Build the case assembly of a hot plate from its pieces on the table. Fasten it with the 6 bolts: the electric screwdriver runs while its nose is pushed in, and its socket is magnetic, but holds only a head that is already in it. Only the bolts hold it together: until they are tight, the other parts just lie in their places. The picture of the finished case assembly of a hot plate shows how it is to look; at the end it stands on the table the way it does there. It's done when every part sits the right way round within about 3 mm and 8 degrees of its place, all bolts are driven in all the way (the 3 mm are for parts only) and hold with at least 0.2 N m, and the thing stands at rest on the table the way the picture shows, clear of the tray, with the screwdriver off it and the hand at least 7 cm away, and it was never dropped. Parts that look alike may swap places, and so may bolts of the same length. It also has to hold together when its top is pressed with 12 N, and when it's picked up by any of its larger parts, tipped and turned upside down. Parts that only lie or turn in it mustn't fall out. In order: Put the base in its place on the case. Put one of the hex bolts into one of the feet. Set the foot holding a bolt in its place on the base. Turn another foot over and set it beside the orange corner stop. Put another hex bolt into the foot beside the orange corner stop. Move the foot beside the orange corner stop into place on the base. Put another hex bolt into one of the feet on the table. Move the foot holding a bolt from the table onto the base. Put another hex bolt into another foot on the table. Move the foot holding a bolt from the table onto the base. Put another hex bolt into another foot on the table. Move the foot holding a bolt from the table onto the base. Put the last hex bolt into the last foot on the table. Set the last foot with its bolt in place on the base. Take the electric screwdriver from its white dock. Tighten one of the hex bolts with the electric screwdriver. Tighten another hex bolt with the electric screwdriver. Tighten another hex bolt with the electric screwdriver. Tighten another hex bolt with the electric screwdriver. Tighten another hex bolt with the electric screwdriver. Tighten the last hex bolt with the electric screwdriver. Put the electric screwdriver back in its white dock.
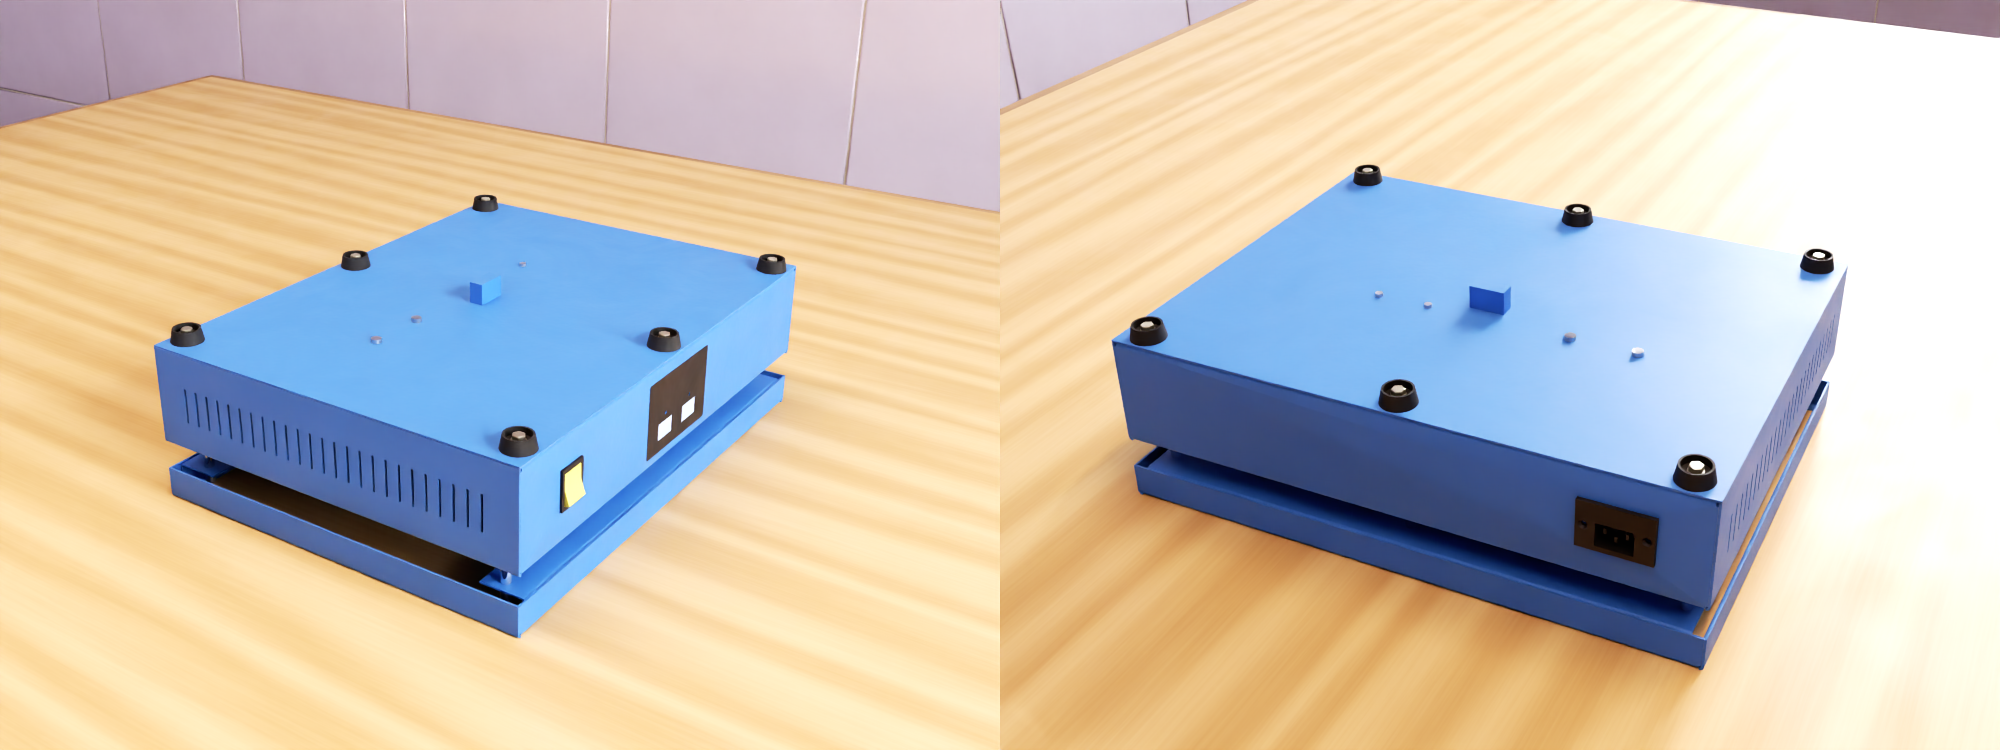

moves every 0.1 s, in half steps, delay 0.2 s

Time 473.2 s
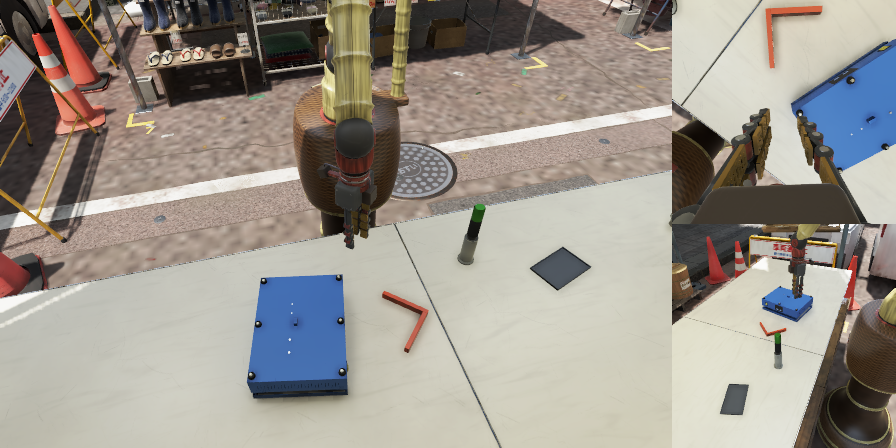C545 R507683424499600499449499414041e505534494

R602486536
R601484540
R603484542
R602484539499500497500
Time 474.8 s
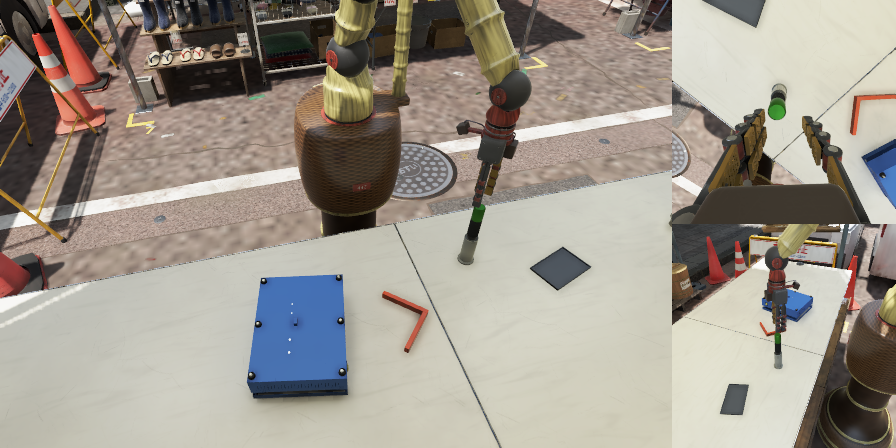C545 R587676450498600499449498414050e540532509

hold
hold
hold
hold
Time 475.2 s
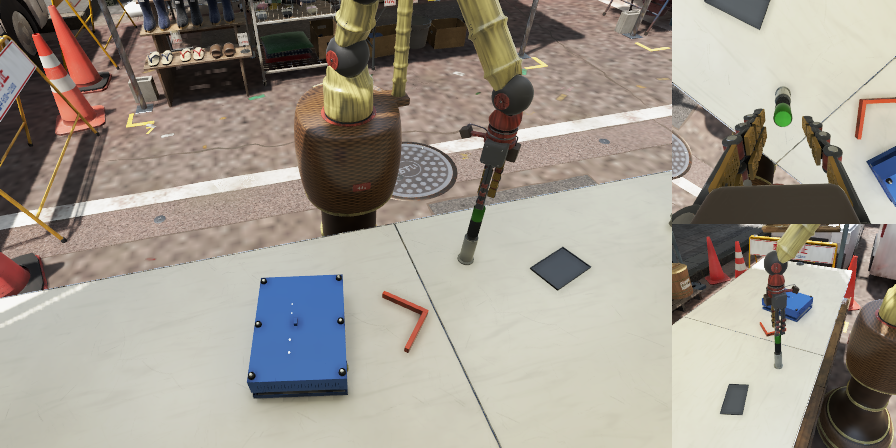C545 R588678451499600499449499414050e542533509

hold
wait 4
R496502502
R495512504
R494528505
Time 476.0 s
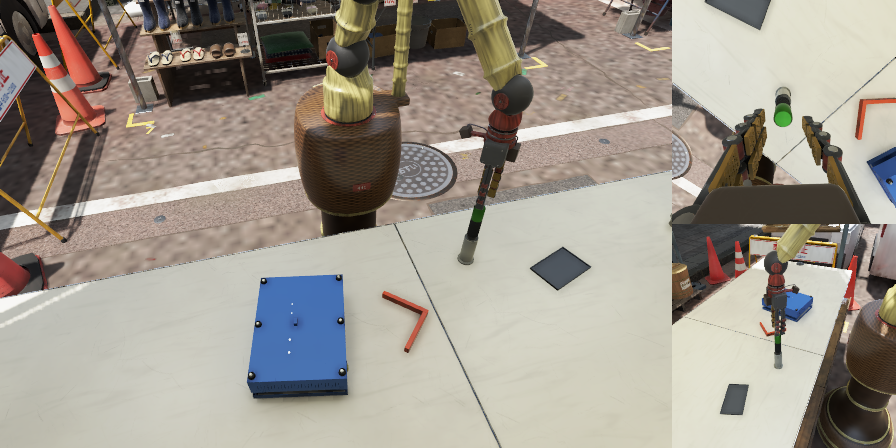C545 R588678451499600499449499414050e542533509

R497542505
R498552503
R499556502
R496558502
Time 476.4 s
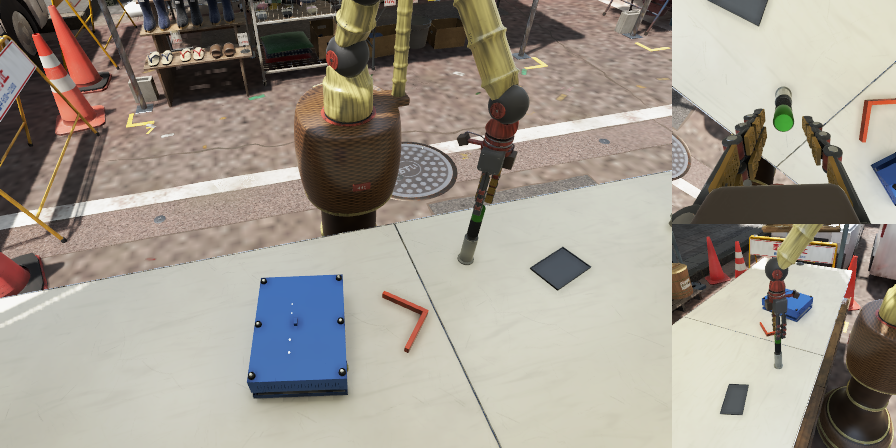C545 R588685451499600499449499414050e544535506

R495556504
R495548504
R498536503
R498520503
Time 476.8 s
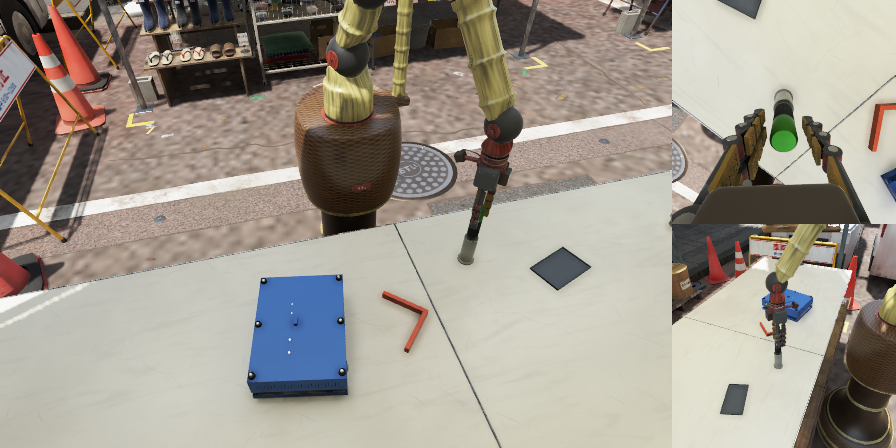C545 R588697451499600499449499414050e548542501

R499506502
hold
hold
hold
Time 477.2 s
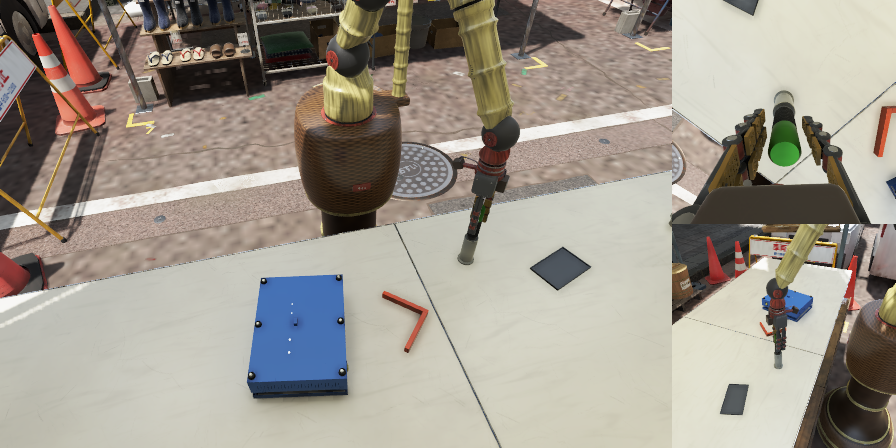C545 R588702451499600499449499414050e550545499

hold
hold
R496496502500500500460
R496496502500500500460
R496496502500500500460
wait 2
R499498502500500500460
R499498502500500500464
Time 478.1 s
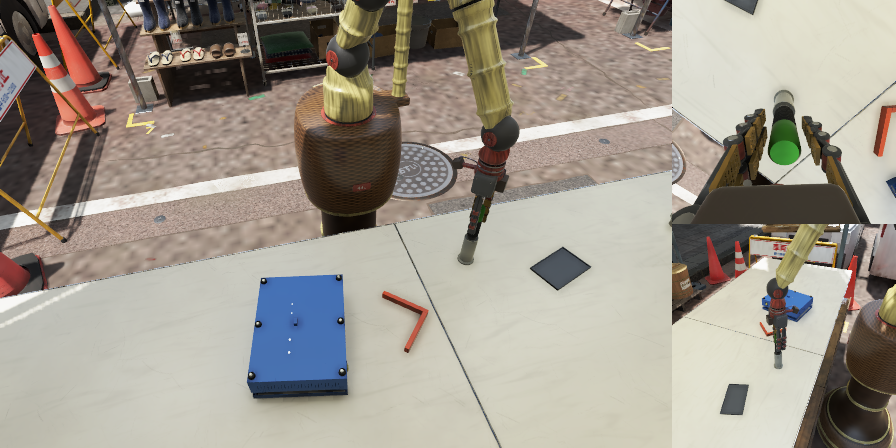C545 R588702452499600499449499414040e550545499

hold
hold
hold
hold
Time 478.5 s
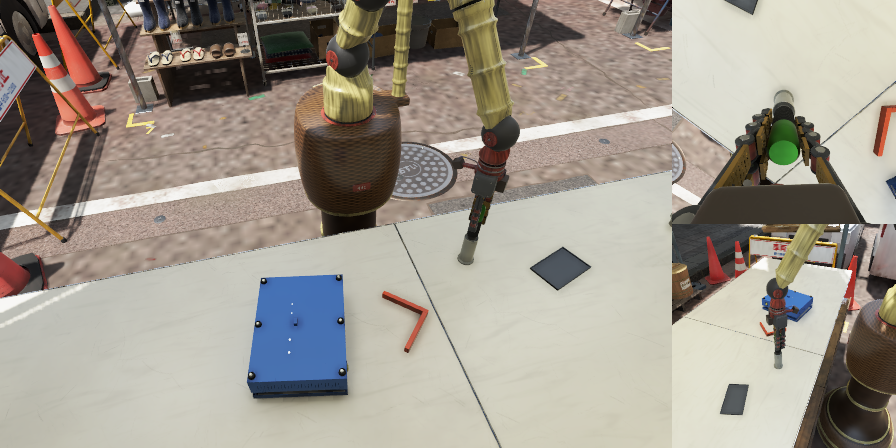C545 R588702451499600499449499414030e550545498

hold
hold
hold
hold
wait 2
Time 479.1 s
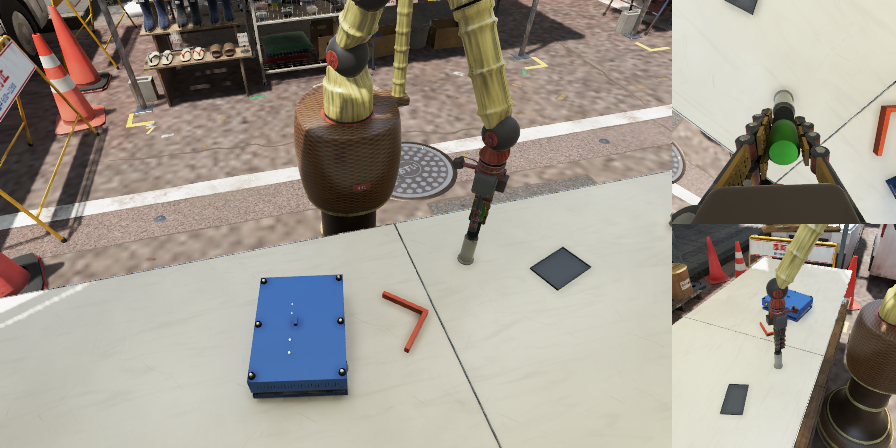C545 R588702452499600499449498414030e550545499

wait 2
R499496502
R497488501
R498474499
R498452499
R500434500
R499422502
R499418502
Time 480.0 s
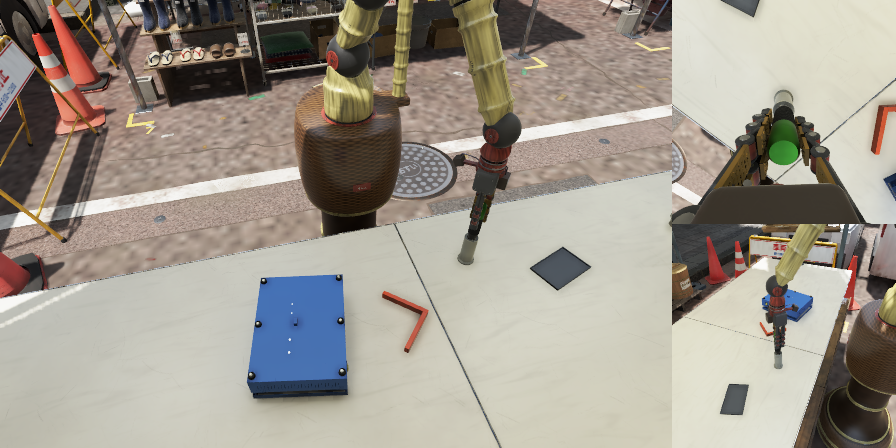C545 R588696451499600499449499414030e547541502

R499418502
R499418502
R498424503
R498428503
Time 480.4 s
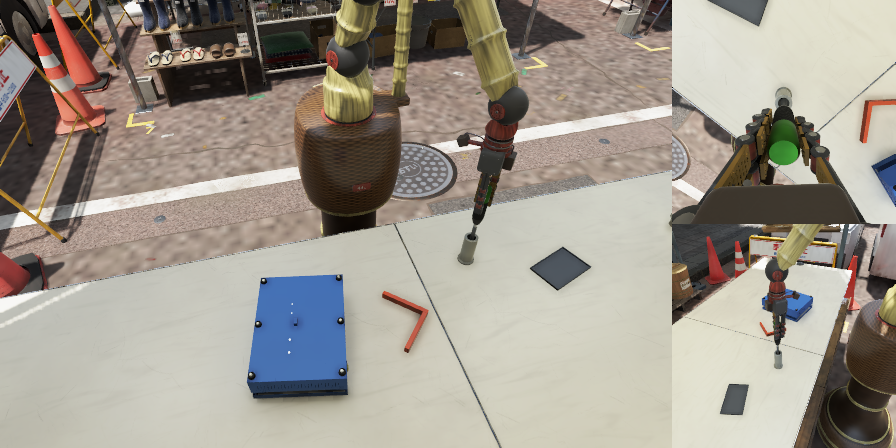C545 R588683451499600499449499414030e543535507

R496446502
R497464501
R498482499
R498490499
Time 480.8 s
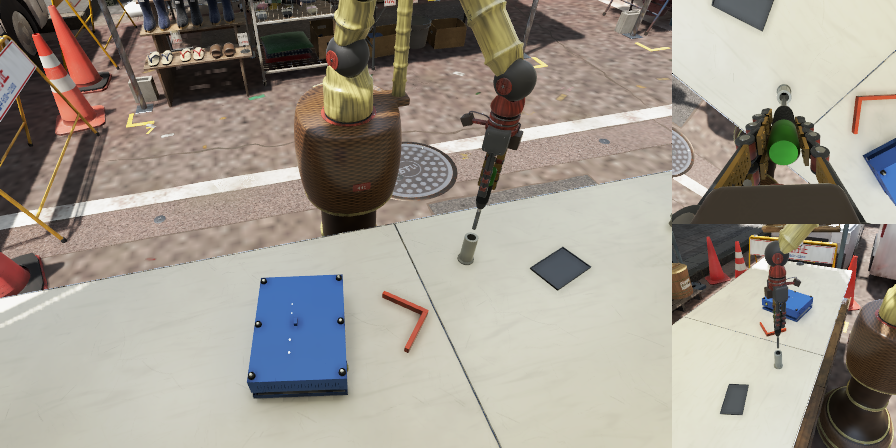C545 R588669452499600499449499414030e538529513

hold
hold
hold
hold
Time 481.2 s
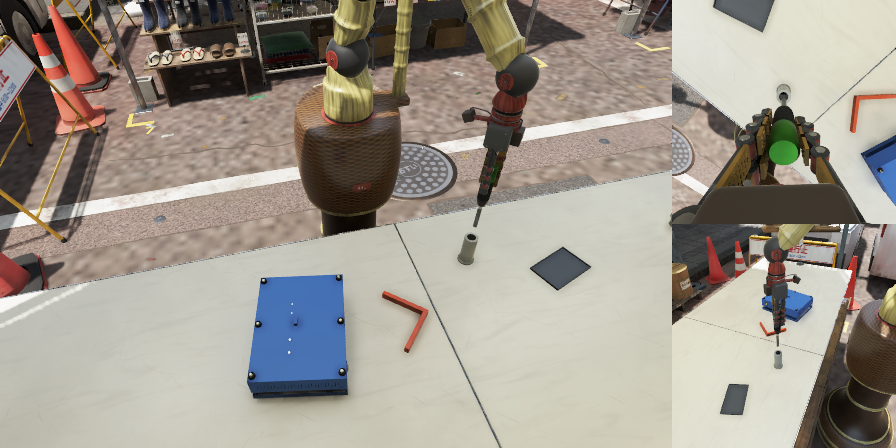C545 R588668451499600499449499414030e538529513

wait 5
B500494500
B500482500
B500466500
B500453500
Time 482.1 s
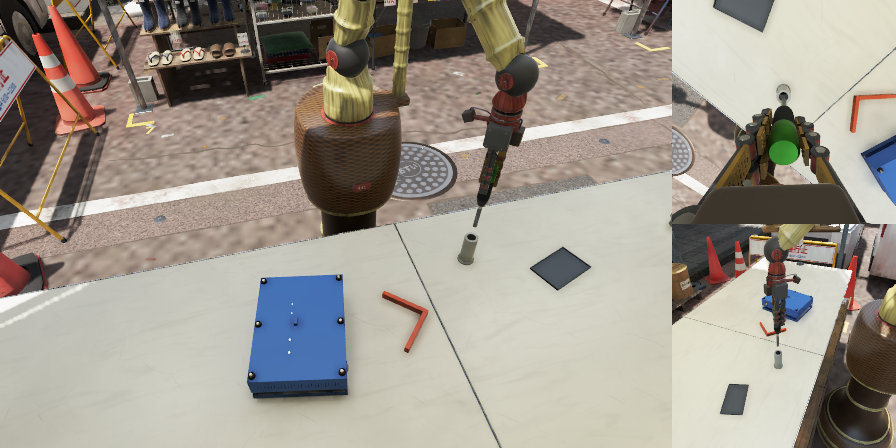C545 R587668451499600499449498414030e535529513

B500443500
B500438500
B500438500
B500443500
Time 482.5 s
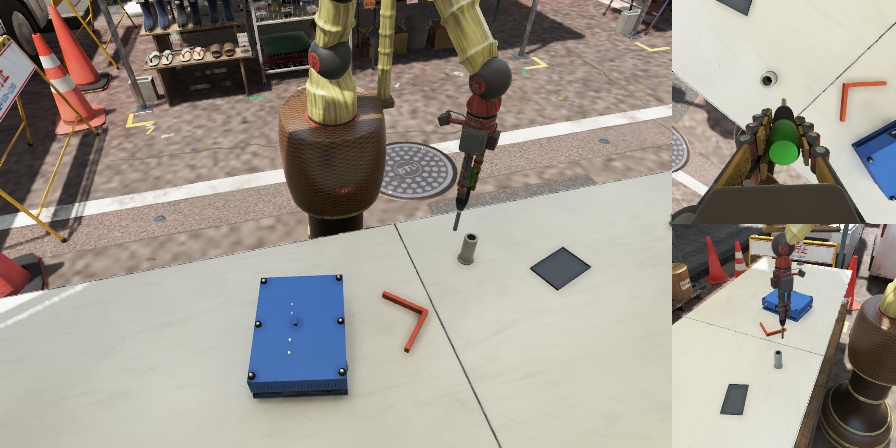C545 R570667447499600499449499414030e520528510

B500452500
B500465500
B500482500
hold
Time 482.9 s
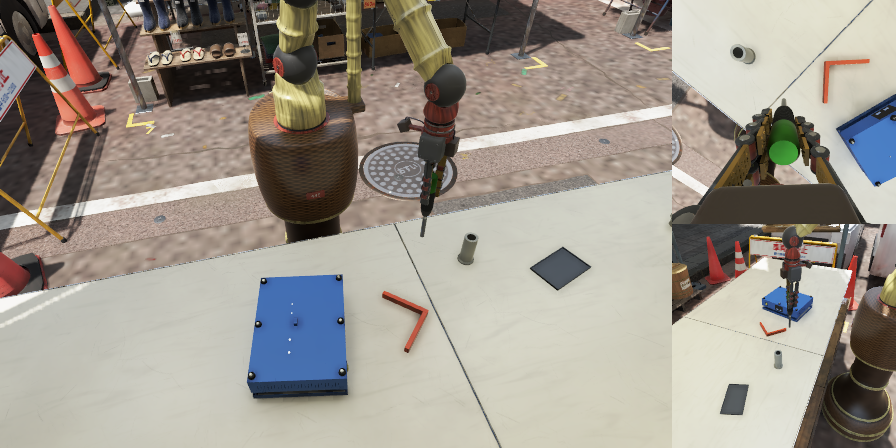C545 R548668443499600499449499414030e499529505

hold
hold
hold
hold
